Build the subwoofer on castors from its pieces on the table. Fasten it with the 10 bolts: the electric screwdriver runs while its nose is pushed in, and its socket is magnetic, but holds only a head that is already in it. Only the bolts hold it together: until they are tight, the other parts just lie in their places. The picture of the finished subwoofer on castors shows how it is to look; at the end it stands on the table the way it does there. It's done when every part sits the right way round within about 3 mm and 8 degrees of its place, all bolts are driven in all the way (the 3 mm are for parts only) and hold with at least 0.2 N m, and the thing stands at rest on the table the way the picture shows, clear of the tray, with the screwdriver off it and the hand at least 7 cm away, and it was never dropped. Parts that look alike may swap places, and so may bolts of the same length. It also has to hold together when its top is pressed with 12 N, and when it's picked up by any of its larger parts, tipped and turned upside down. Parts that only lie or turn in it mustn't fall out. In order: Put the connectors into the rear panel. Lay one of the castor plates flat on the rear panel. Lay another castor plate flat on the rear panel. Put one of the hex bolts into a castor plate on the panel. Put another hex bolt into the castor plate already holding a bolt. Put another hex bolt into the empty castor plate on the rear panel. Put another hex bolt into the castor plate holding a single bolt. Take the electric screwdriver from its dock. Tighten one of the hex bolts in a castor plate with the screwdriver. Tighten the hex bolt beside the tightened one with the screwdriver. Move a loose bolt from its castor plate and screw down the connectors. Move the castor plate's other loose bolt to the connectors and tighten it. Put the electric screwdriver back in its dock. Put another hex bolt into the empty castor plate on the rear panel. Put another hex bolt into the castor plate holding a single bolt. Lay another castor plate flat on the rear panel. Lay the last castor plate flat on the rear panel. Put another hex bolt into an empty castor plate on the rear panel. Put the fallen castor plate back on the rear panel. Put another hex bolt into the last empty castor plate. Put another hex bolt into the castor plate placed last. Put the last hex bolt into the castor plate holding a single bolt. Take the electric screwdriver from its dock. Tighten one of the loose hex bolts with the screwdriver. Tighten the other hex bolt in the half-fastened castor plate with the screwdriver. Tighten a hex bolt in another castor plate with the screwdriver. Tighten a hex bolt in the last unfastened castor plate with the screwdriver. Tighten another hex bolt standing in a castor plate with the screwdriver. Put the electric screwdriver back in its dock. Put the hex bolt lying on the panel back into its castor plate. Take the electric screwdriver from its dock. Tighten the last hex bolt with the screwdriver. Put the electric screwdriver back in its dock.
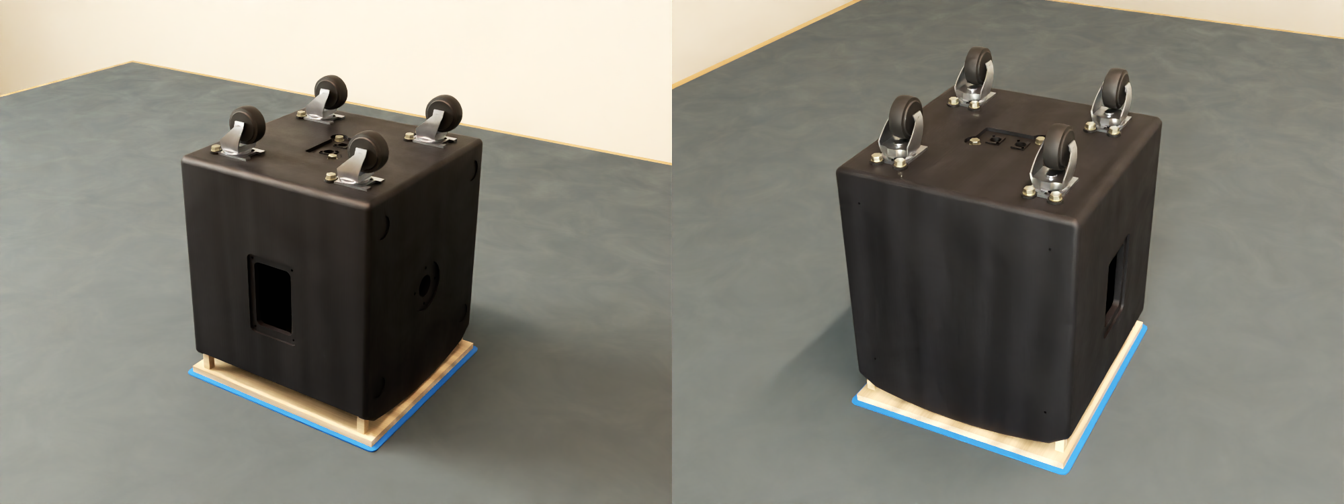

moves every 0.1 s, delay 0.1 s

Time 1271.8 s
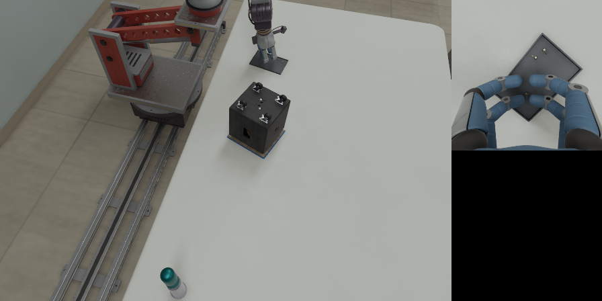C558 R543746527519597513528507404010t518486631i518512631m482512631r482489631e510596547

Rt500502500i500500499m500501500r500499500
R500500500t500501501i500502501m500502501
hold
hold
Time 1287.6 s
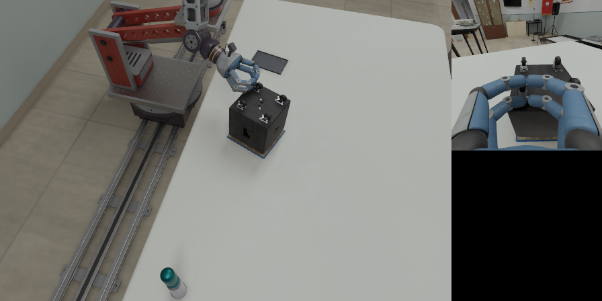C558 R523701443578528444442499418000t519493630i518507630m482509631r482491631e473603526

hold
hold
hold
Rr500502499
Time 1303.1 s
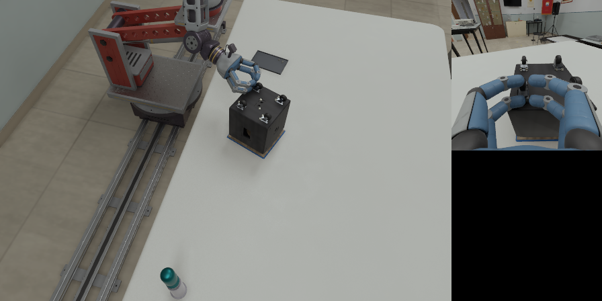C558 R523702443578528444442499418006t519489631i518511631m482511630r482490630e473604526

hold
hold
hold
hold
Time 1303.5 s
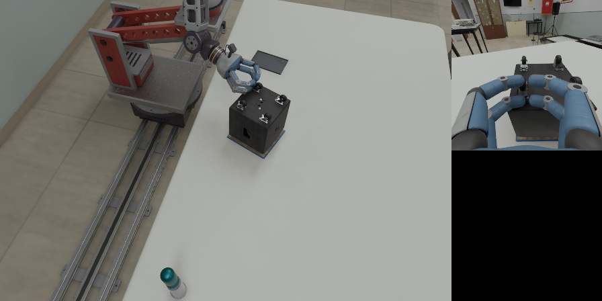C558 R523702443578528444442499418006t519489631i518511631m482511630r482490630e473604526

hold
hold
hold
hold
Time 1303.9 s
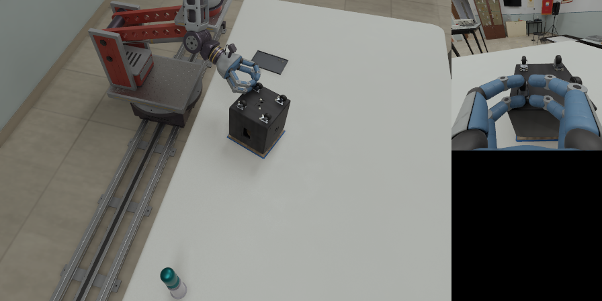C558 R523702443578528444442499418006t519489631i518511631m482511630r482490630e473604526

hold
hold
hold
hold
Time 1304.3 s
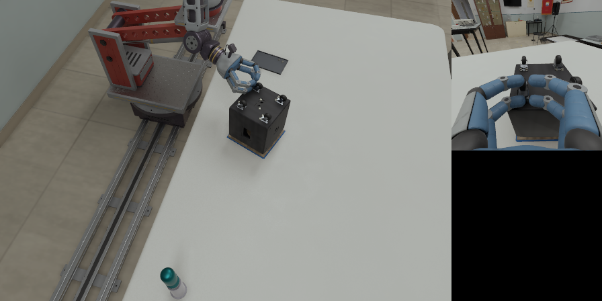C558 R523702443578528444442499418006t519489631i518511631m482511630r482490630e473604526

hold
hold
hold
hold
hold
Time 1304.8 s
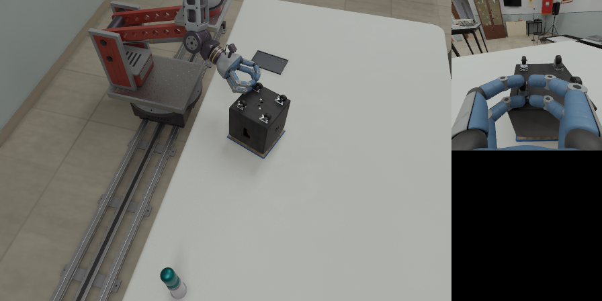C558 R523702443578528444442499418006t519489631i518511631m482511630r482490630e473604526

hold
hold
hold
hold
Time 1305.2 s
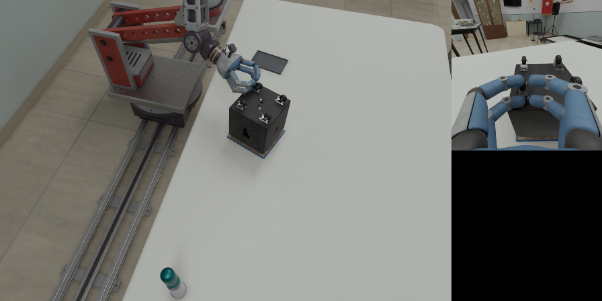C558 R523702443578528444442499418006t519489631i518511631m482511630r482490630e473604526

hold
hold
hold
hold
hold
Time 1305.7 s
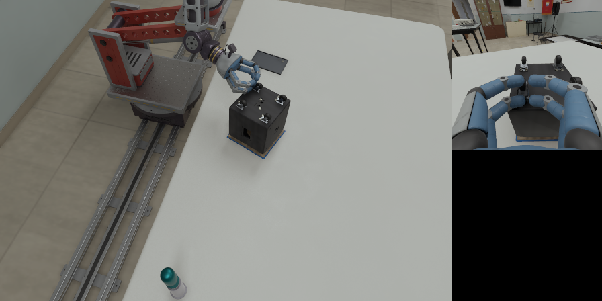C558 R523702443578528444442499418006t519489631i518511631m482511630r482490630e473604526

hold
hold
hold
hold
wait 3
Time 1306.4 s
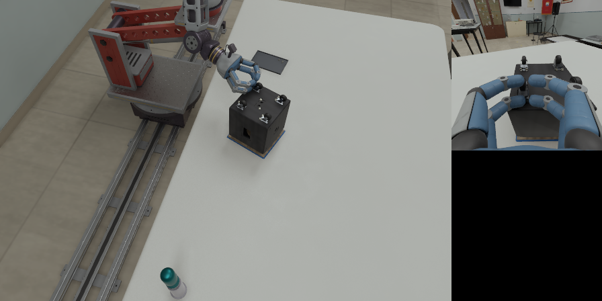C558 R523702443578528444442499418006t519489631i518511631m482511630r482490630e473604526

hold
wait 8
R500497500
R500492501500499500500
R501488503499497502500
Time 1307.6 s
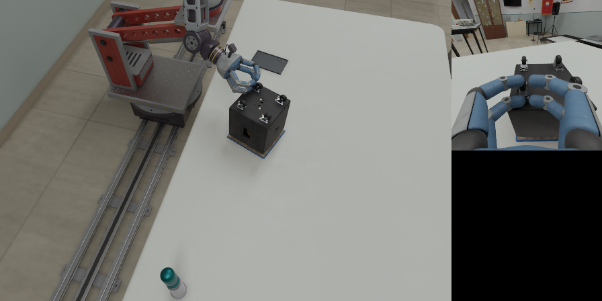C558 R523702443578528444442499418006t519489631i518511631m482511630r482490630e473603526

R503487505499493505500i500501500r500499500
R507489510498487509500
R509493515497482512500
R510496519496478514500
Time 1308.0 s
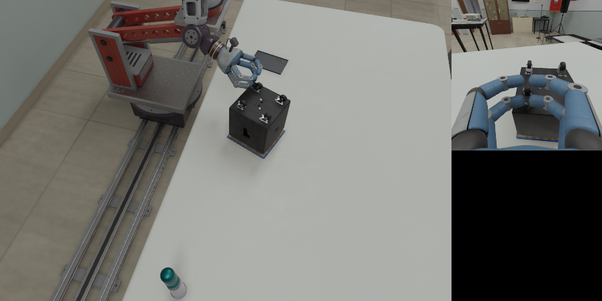C558 R525697446582532452451494413006t519489631i518511631m482511630r482489630e473600530

R510499521496475516500
R510500524495473516500
R510501525494473516500
R511502524493473515500
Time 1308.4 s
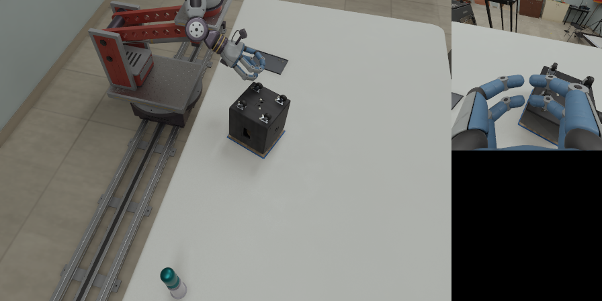C558 R529697455585548478486481403007t519489631i518512631m482511630r482489630e474597533

R512502524493472515500
R512502524493471514500
R510503524492471513500
R509505523491471512500
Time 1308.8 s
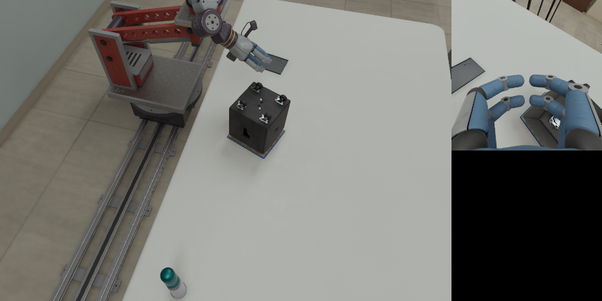C558 R533698466576565504529472409007t519489631i518512631m482511630r482489630e478596535

R508506522491471512500
R508507522491471511500
R508508523491470510500
R508507524491470509500
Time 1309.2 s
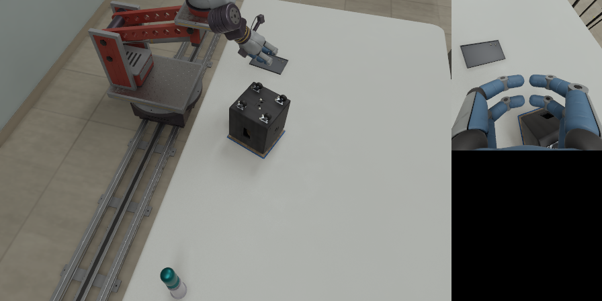C558 R536701476558578523568469433007t519489631i518512631m482511630r482489630e484596536

R508507524491470509500
R508507525491469508500
R508508524491469508500
R506508523491469507500
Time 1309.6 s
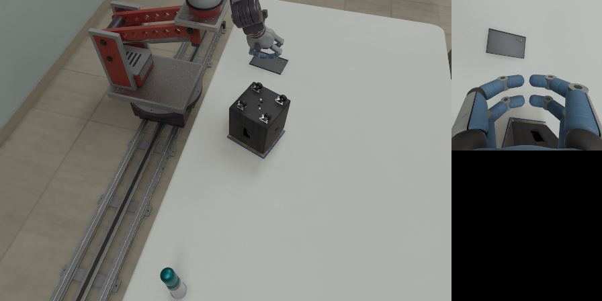C558 R538704485538587532590472468007t519489631i518512631m482511630r482489630e491595539

R506508522491468507500
R506507522491466506500
R507507522491465505500
R505507521491466505500
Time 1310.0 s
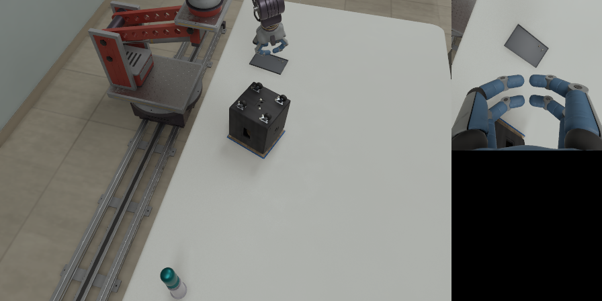C558 R540708496511594531596482522007t519489631i518512631m482511630r482489630e498593545

R504507520492467505500
R504506520492467504500
R505507519493467503500
R505509517493466503500
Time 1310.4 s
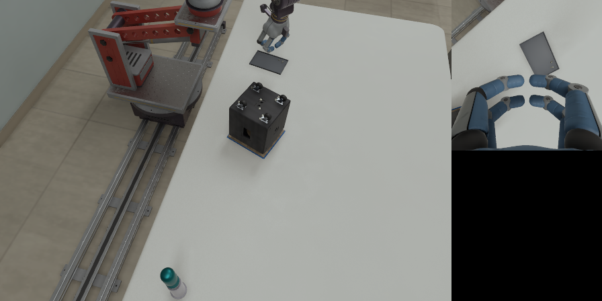C558 R541711504492598520574492567007t519489631i518512631m482511630r482489630e503591552

R506511514494466503500
R506514513494467503500
R506516511494467502500
R506518510494466502500
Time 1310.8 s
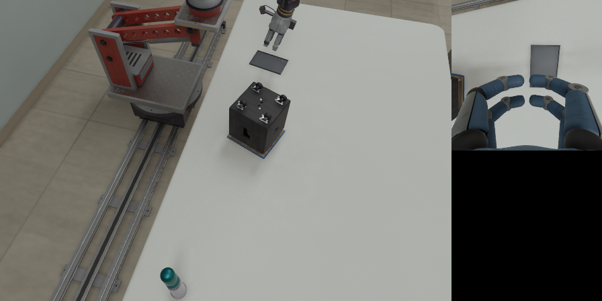C558 R543715510482598504534502594007t519489631i518512631m482511630r482489630e507590559

R505518509495466502500
R505519509496466502500
R505519510496466502500
R507519510496466502500
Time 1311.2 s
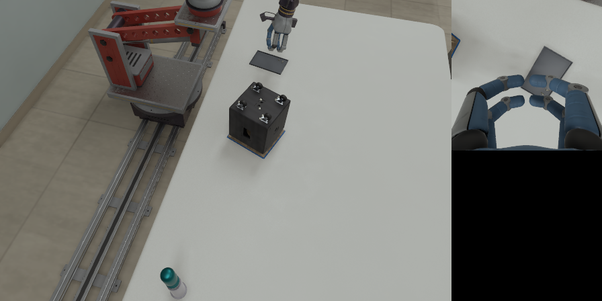C558 R545723513481597488485510598007t519489631i518512631m482511630r482489630e511590562

R508518509496466502500
R509518510496465502500
R509518511497465502500
R510518511497466502500
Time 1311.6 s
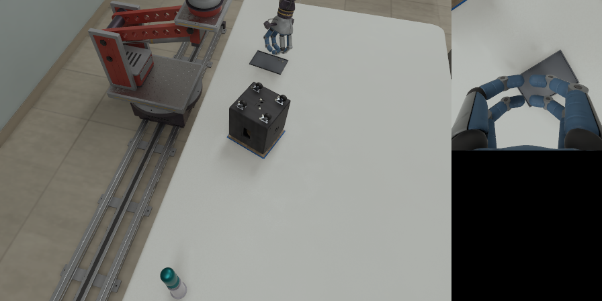C558 R549731517488596474439513578007t519489631i518512631m482511630r482489630e516591564

R510518510497468502500
R508518510498472502500
R507518508499478502500
R504518504499486501500
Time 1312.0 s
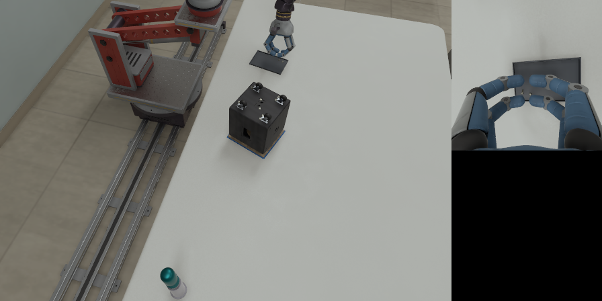C558 R553738521498594467410513542007t519489631i518512631m482511630r482489630e521594564

R502516502499493500500
R500512500
R501507500
hold
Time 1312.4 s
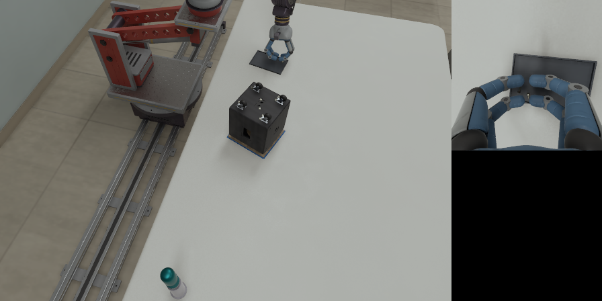C558 R555745523502594466405512529007t519489631i518512631m482511630r482489630e526597562

hold
hold
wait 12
R499501500
R499503499
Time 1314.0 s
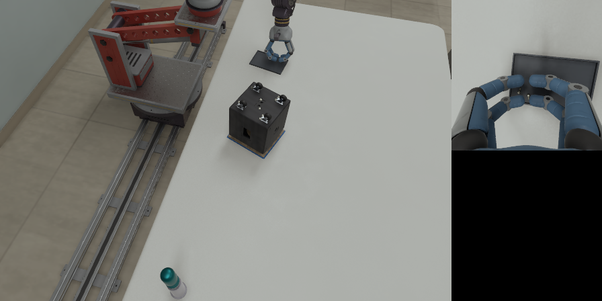C558 R555746523502594466405513530007t519489631i518512631m482511630r482489630e526598562

R499505499501500500500
R500506499
R500506500
R500505500
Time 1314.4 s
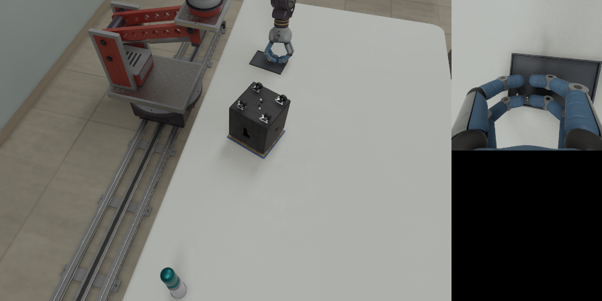C558 R554747522502594467405512530007t519489631i518512631m482511630r482489630e527599560

R500503500
R500502500
hold
R500501500
